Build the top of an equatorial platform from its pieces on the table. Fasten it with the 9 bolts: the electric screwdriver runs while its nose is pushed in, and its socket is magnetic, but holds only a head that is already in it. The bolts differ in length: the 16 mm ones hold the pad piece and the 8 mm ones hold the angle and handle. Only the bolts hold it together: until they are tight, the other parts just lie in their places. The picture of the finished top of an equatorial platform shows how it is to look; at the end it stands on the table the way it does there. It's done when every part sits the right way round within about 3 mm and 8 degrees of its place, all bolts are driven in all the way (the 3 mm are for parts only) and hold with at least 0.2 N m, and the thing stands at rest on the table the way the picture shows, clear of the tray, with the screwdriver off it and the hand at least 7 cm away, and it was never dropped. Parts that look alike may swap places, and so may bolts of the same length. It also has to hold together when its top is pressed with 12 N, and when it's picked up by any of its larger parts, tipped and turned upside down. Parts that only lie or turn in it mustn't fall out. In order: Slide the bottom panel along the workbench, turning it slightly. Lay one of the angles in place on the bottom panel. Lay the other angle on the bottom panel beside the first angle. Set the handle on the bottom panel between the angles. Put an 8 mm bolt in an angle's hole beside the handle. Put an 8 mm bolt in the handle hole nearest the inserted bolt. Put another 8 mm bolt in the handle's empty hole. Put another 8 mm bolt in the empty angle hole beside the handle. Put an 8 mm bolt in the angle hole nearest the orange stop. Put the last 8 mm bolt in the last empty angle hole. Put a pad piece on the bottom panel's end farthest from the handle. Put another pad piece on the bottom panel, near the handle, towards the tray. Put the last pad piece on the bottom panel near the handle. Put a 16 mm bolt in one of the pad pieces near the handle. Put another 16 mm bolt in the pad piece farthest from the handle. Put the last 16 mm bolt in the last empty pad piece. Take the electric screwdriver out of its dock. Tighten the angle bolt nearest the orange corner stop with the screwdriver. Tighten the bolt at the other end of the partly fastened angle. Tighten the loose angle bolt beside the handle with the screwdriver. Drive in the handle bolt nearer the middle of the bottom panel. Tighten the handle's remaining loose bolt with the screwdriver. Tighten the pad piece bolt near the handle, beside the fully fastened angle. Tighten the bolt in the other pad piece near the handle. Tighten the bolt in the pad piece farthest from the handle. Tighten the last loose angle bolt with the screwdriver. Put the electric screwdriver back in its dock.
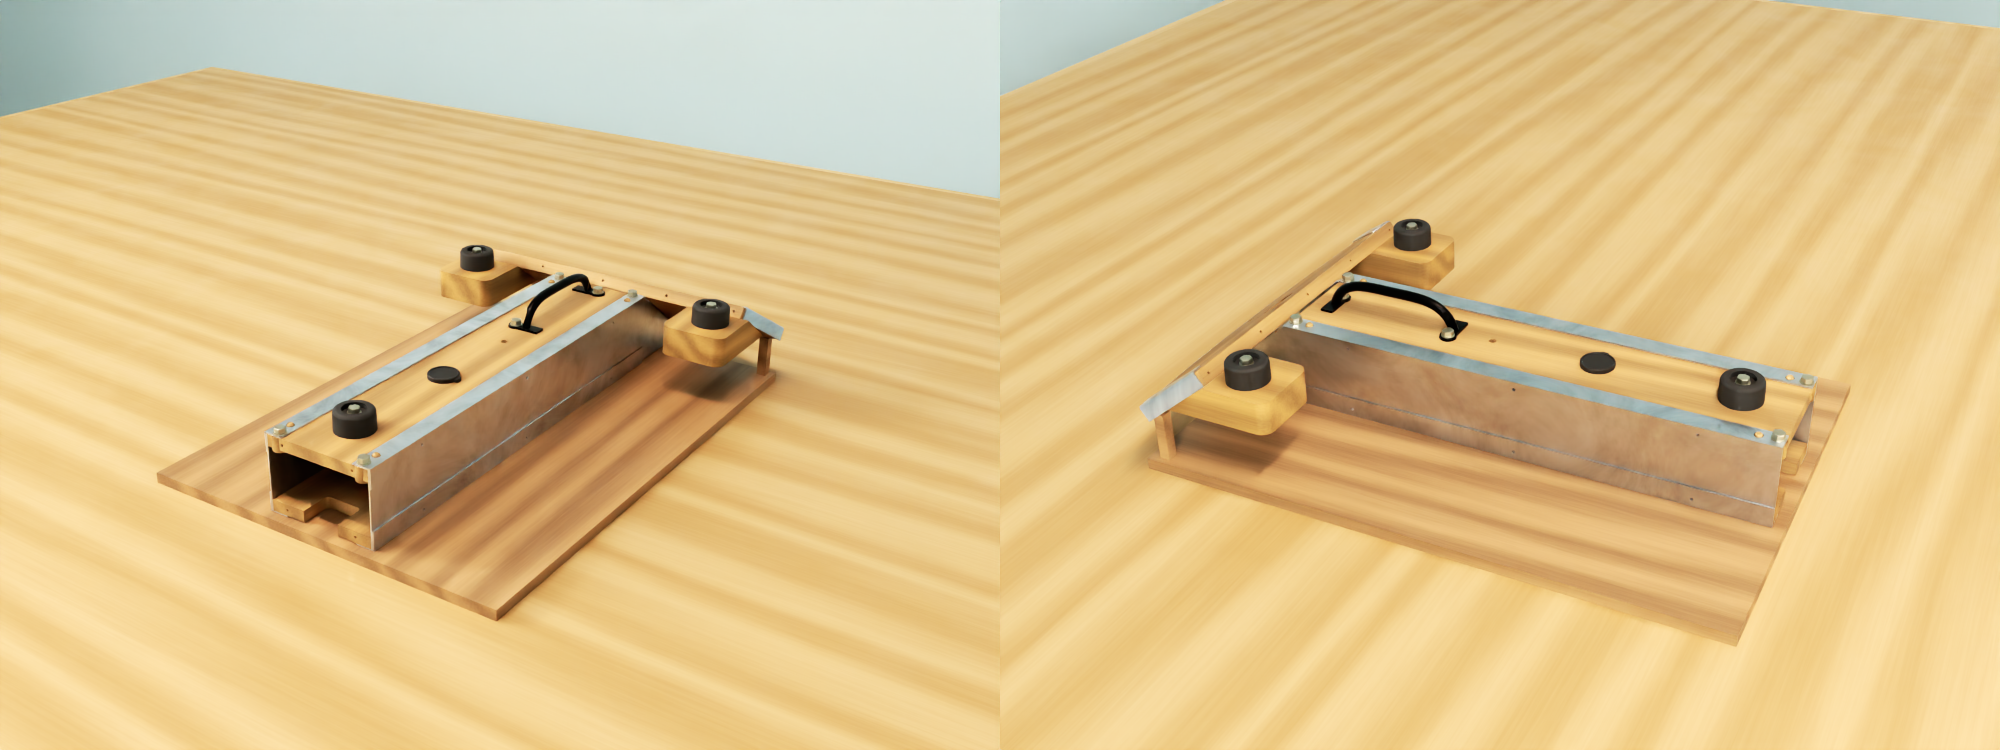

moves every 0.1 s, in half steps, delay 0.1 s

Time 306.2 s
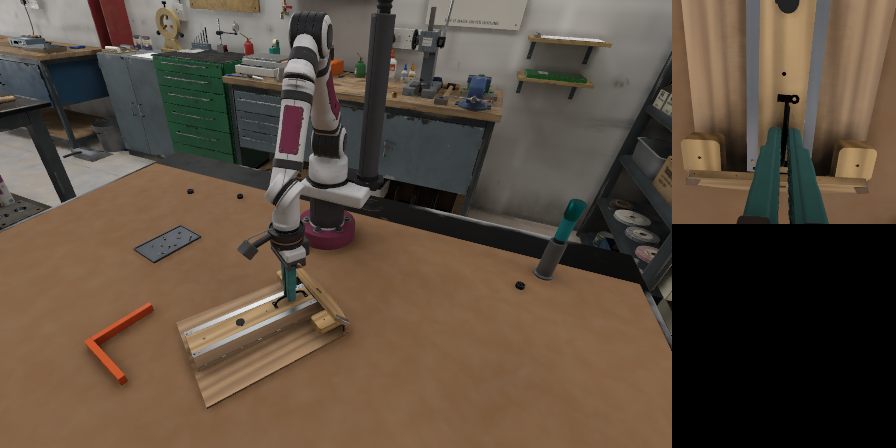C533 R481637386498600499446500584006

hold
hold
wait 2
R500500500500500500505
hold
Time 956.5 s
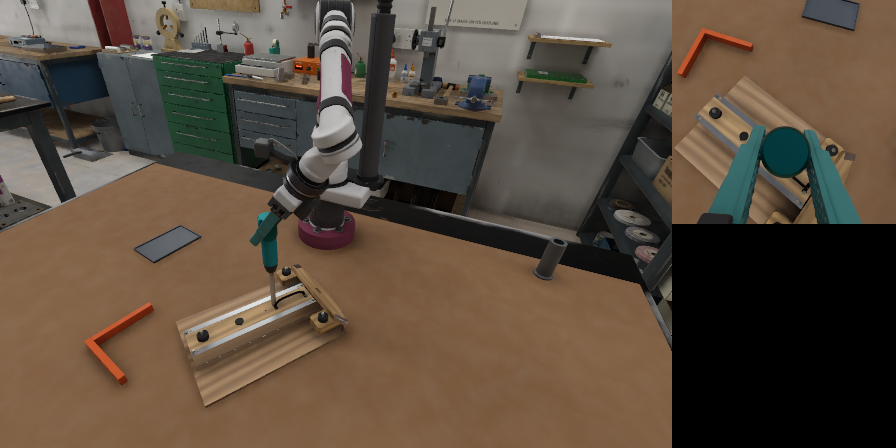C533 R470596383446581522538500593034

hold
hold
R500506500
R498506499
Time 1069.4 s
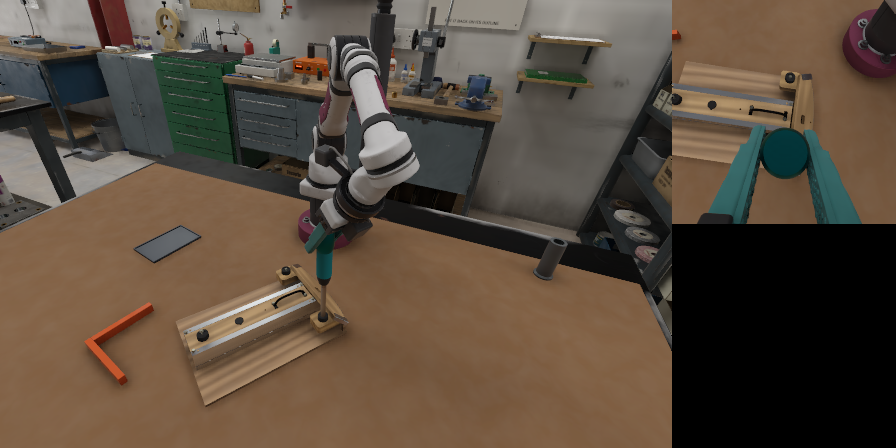C533 R498594375466583545579499561034

hold
R500506500500502500500
hold
hold
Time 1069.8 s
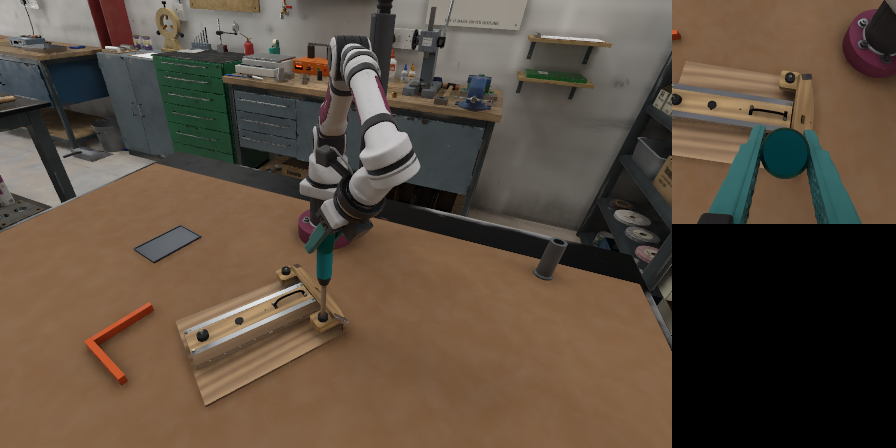C533 R498595375466582545579499561034

hold
hold
R502504501
R500500500
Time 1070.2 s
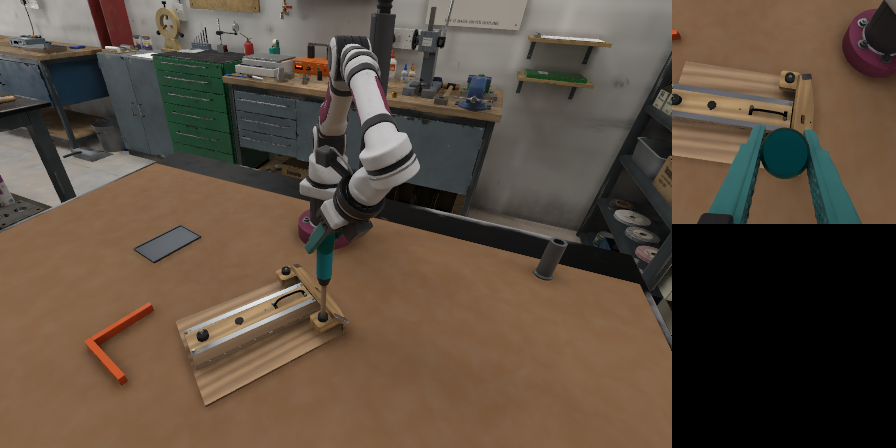C533 R498595375466582545579499561034

R500496500
hold
hold
hold
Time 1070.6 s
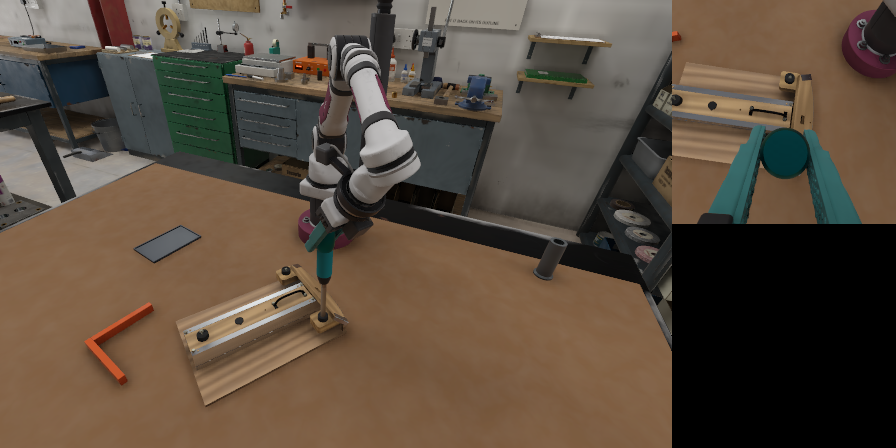C533 R498594375466582545579499561034

hold
hold
hold
hold
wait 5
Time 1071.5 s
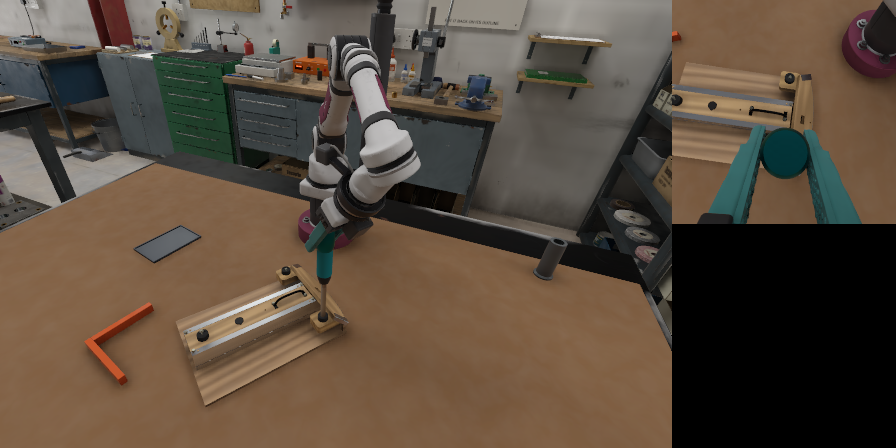C533 R498594375466582545579499561034

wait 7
R498502499499500497500
R493504497500500494500
R485506494503500488500
R475506492505500483500
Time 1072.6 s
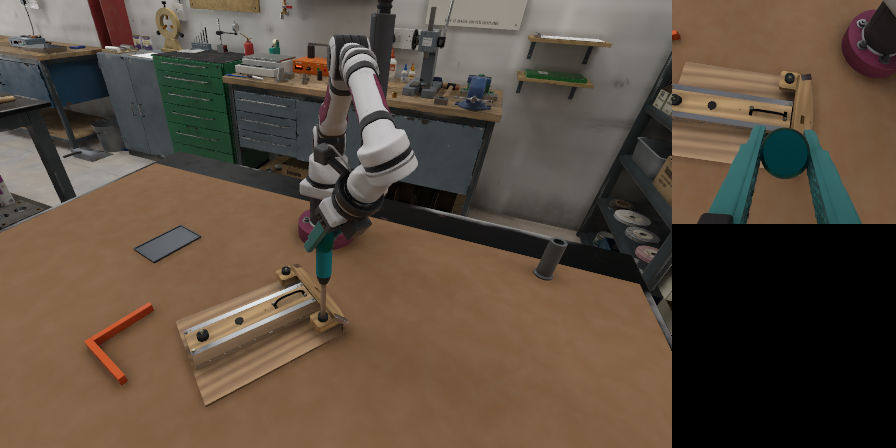C533 R497594375467583546579498561034

R469506491507500479500
R463508489508500475500
R465508490507500477500
R471508492507498479500
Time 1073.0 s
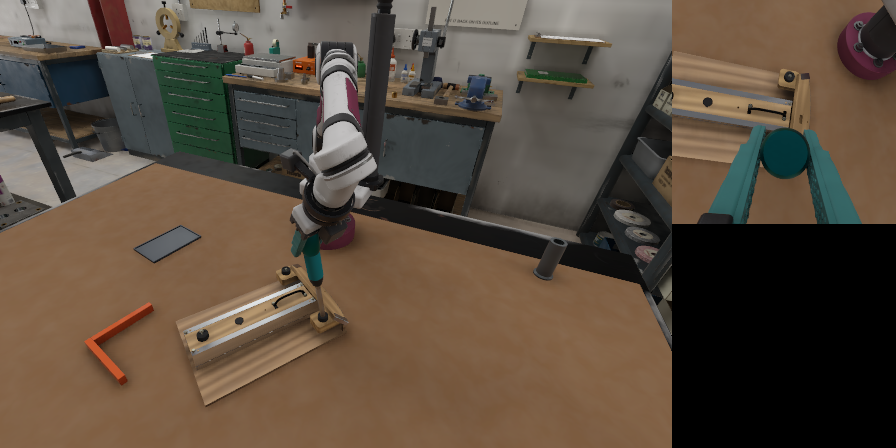C533 R491594373480584550578483560034

R479506493504498486500
R488506497503500493500
R500502500500500500500
R510496502497500507500
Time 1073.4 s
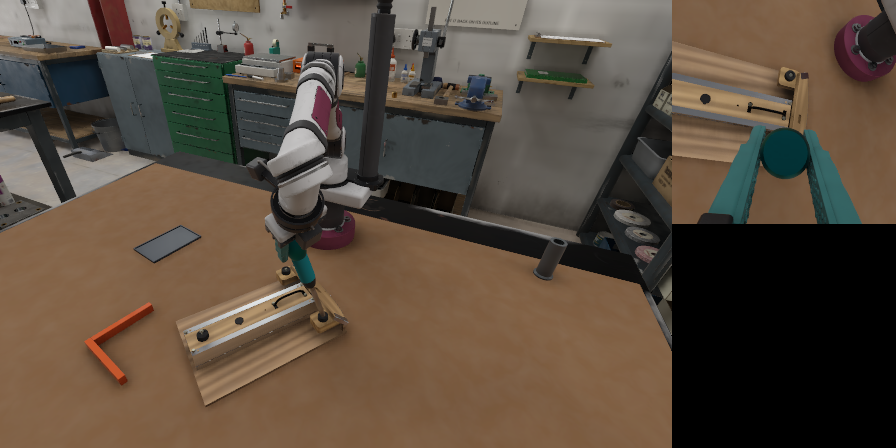C533 R487595372489584553576473560034

R514494504496500509500
R509494504498500506500
R504494502
R503492499
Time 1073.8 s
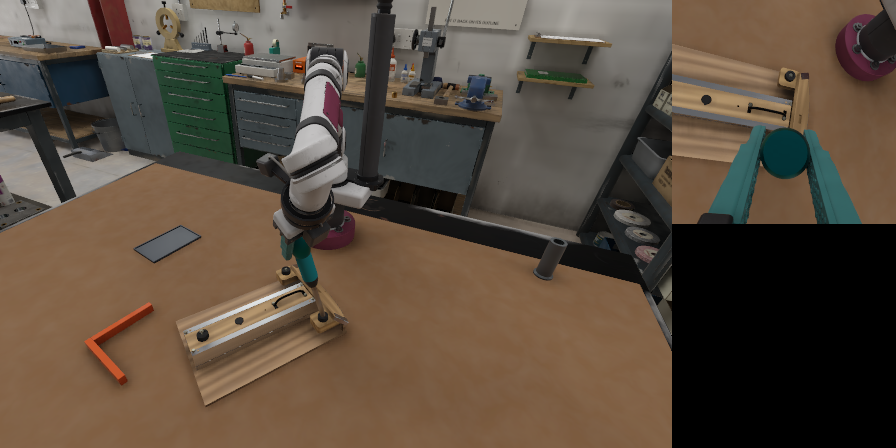C533 R489595372485585551577477560034

hold
R500496500
hold
hold
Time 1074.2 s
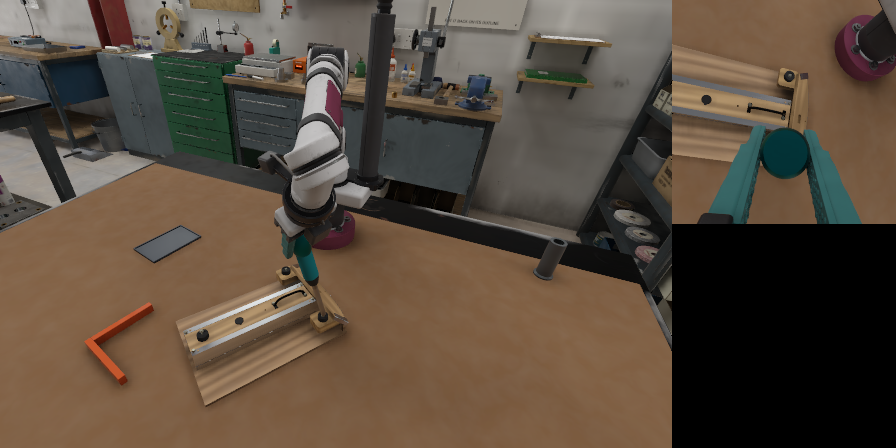C533 R489594372485585551577477560034

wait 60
R500494500
R501490498
R501480498500498500500
R499468497499496502500
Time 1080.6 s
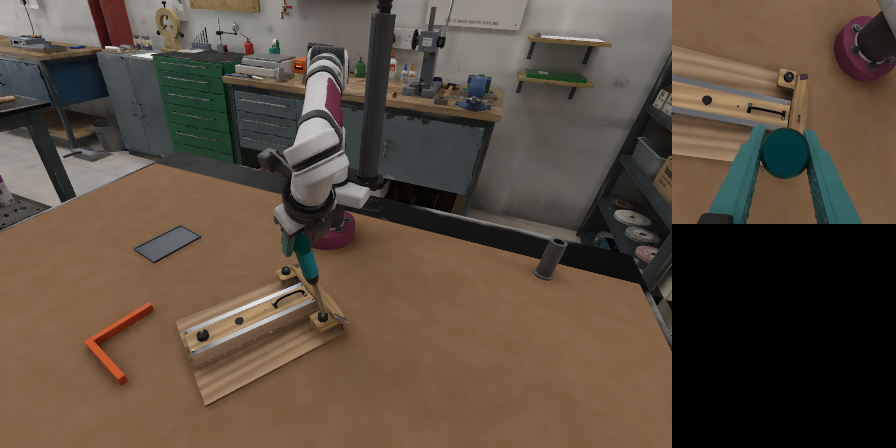C533 R489592372485585551577477560034

R489460495499490502500
R473460491498482504500
R454470485496474505500
R441480480493466506500
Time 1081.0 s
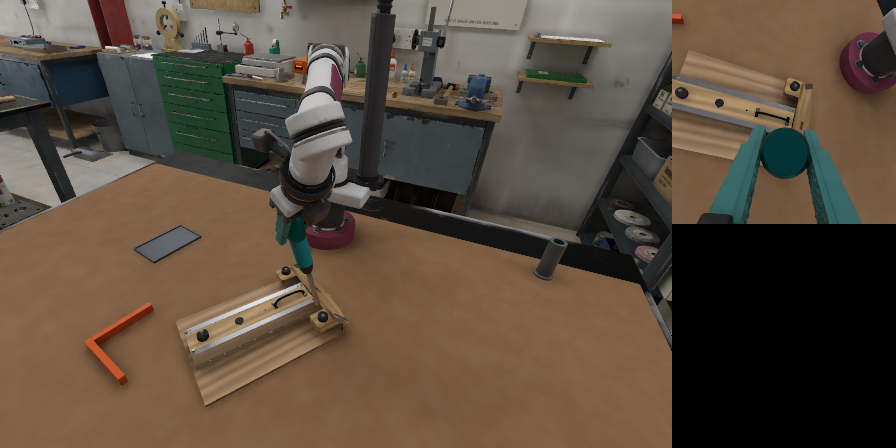C533 R485585371478585548571480568034

R431488478492460508500
R427494478492458510500
R424496479492456508500
R422496478492456508500
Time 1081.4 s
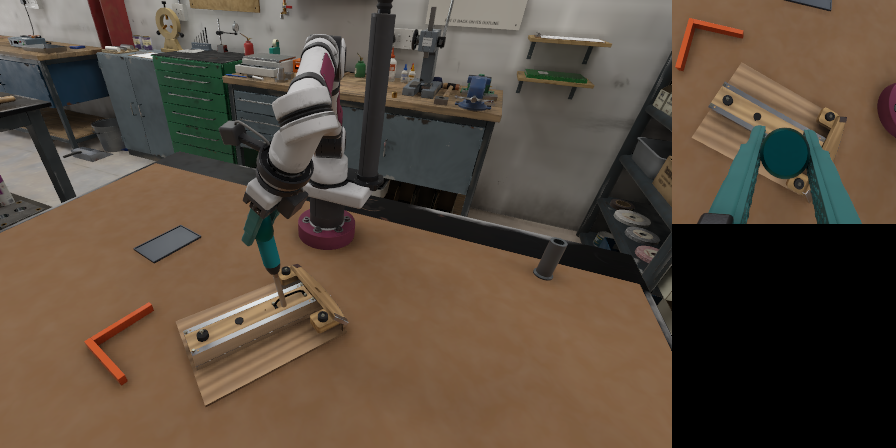C533 R470583367462586535550487585034

R422492478492454508500
R422490478491454507500
R426490480491456507500
R427496482491460507500
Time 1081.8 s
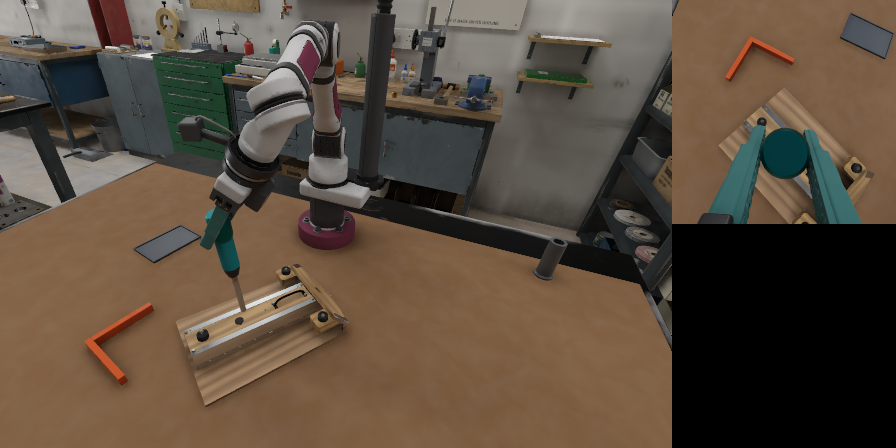C533 R454582363450585516521494598034

R432504487492464508500
R439512490495470507500
R458520491496478505500
R478528495497488501500
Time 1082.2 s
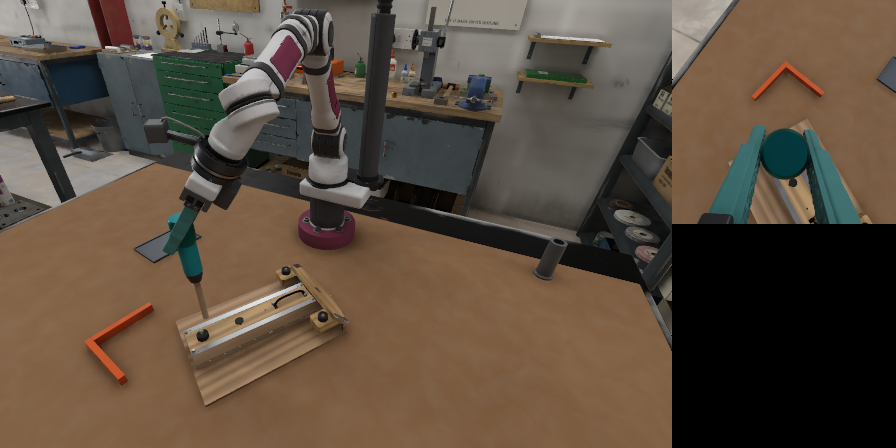C533 R441583360444583502500498600034

R493528497
R500520500
R502510501
hold
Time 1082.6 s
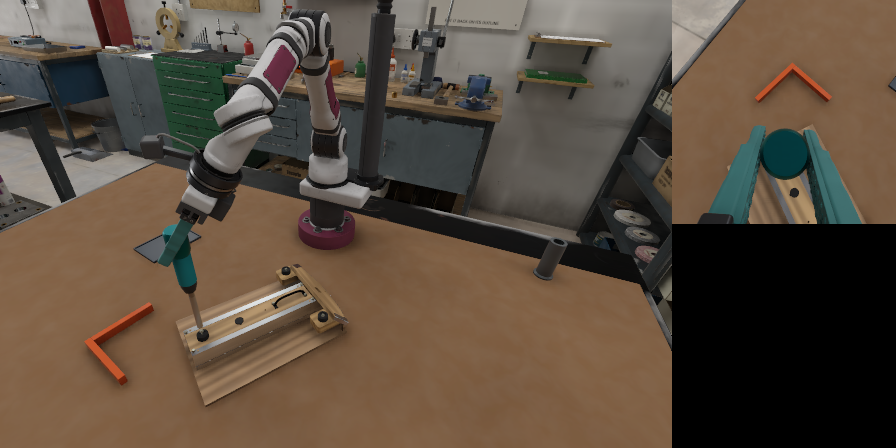C533 R438589360444583498495499600034

hold
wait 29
R501502498
R501508498
R501508498
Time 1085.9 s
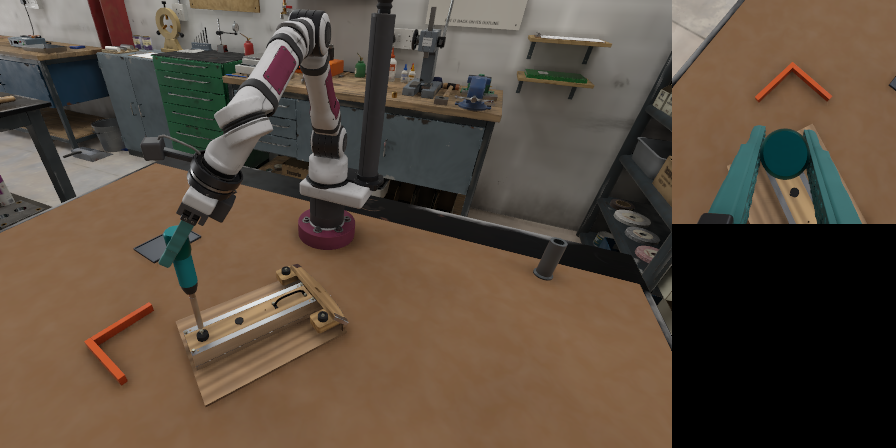C533 R438589360444583498495499600034

R500508500
R500506500
R500506500
hold
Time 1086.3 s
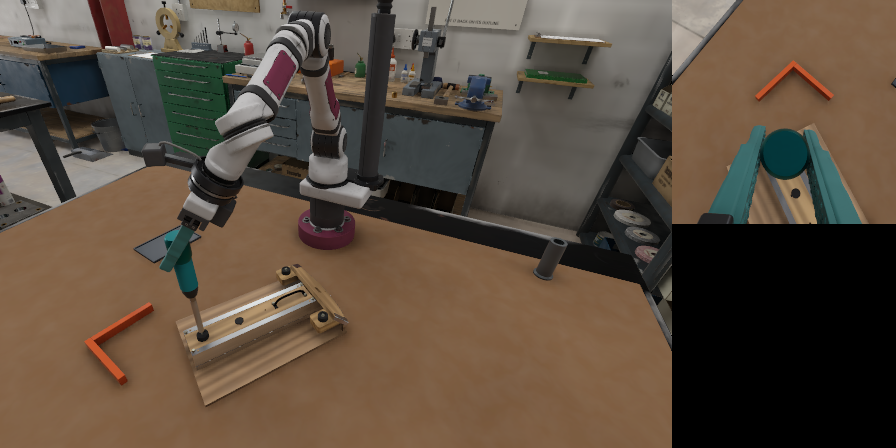C533 R438591359444583498495499600034

R501504503
hold
hold
R500504500
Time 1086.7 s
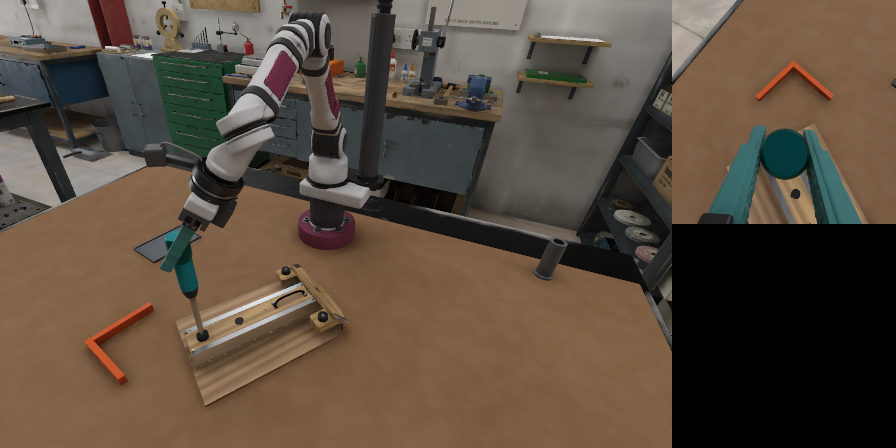C533 R438591360443582498494499600034

hold
hold
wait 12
R500508500
R500510500
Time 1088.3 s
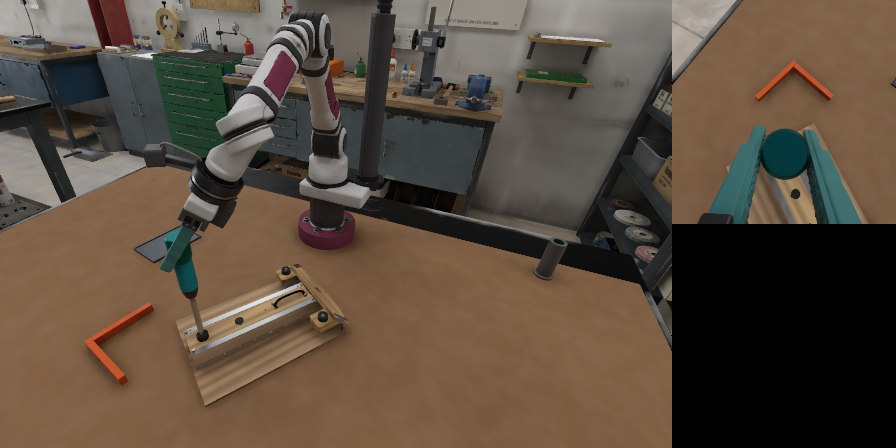C533 R438591359444583498494499600034

hold
hold
R499500502
R501498503
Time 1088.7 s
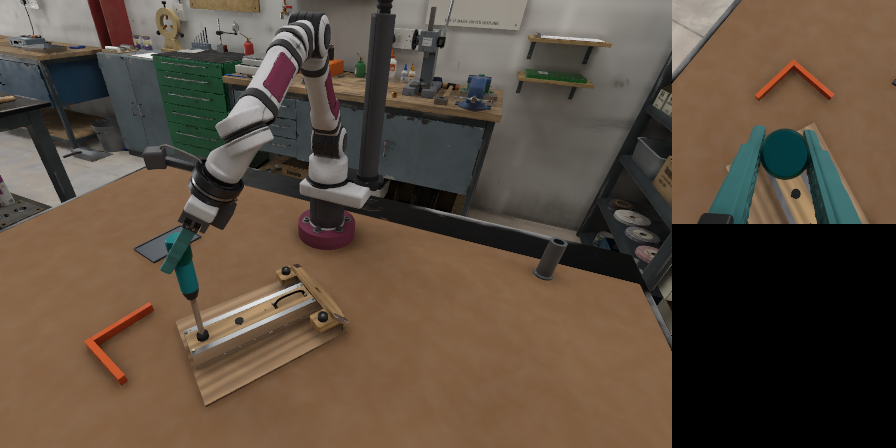C533 R438592359444583498494499600034

hold
hold
hold
R500500500
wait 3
